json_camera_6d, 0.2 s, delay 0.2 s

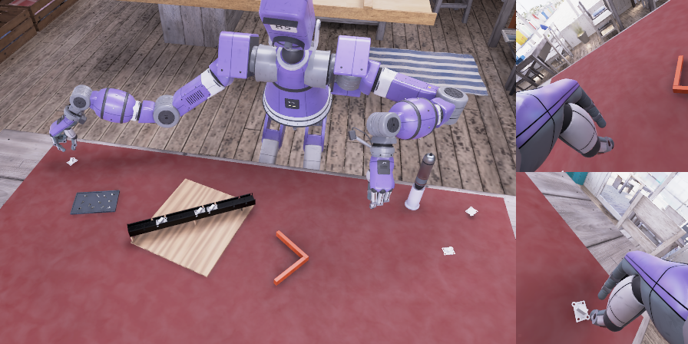R -704 -89 1557, 1 72 70, -97 16 -16, 9, tips 15 29 124, 15 64 125, 6 43 74, -10 40 66. L 326 82 1212, 0 71 70, 2 -70 71, 9, tips 15 -30 125, 15 -64 126, 7 -44 74, -10 -40 66. Base. Camera 1082, -1 -72 -70
{"right": {"position": [-0.704, -0.089, 1.557], "rotation": [0.225, 0.678, -0.700, -0.974, 0.161, -0.158], "gripper": 0.009, "thumb": [0.015, 0.029, 0.124], "index": [0.015, 0.064, 0.125], "middle": [0.006, 0.043, 0.074], "ring": [-0.010, 0.040, 0.066]}, "left": {"position": [0.326, 0.082, 1.212], "rotation": [-1.000, -0.013, 0.018, 0.022, -0.702, 0.712], "gripper": 0.009, "thumb": [0.015, -0.030, 0.125], "index": [0.015, -0.064, 0.126], "middle": [0.007, -0.044, 0.074], "ring": [-0.010, -0.040, 0.066]}, "base": [0.000, 0.000, 0.000]}

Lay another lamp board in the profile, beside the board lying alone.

{"right": {"position": [-0.708, -0.084, 1.565], "rotation": [0.237, 0.677, -0.697, -0.971, 0.165, -0.170], "gripper": 0.010, "thumb": [0.015, 0.028, 0.124], "index": [0.015, 0.064, 0.125], "middle": [0.006, 0.044, 0.074], "ring": [-0.010, 0.040, 0.066]}, "left": {"position": [0.327, 0.082, 1.212], "rotation": [-1.000, -0.013, 0.018, 0.022, -0.702, 0.712], "gripper": 0.009, "thumb": [0.014, -0.029, 0.125], "index": [0.015, -0.064, 0.125], "middle": [0.007, -0.044, 0.075], "ring": [-0.010, -0.040, 0.066]}, "base": [0.000, 0.000, 0.000]}
